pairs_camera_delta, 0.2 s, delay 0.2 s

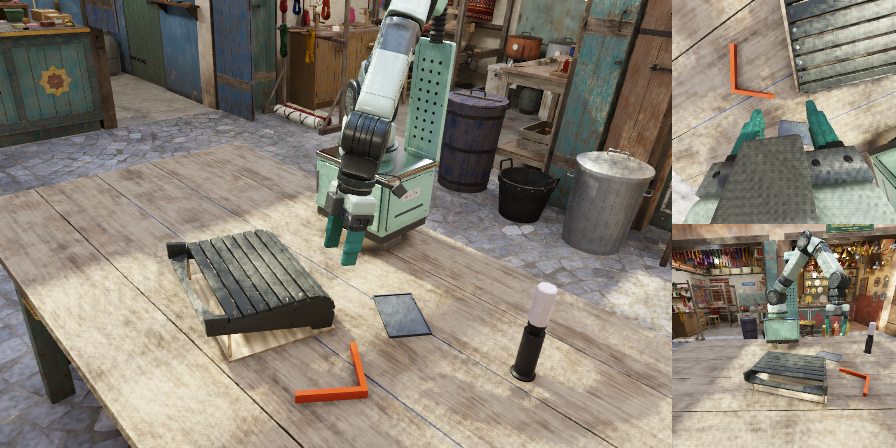R 8 49 967, -20 90 39, -45 -43 78, 60. Camera 713, 5 -88 -47

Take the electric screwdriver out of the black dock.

position x=+69 y=-47 z=-41 rotation rx=+1.5 ry=-4.9 rz=-4.7
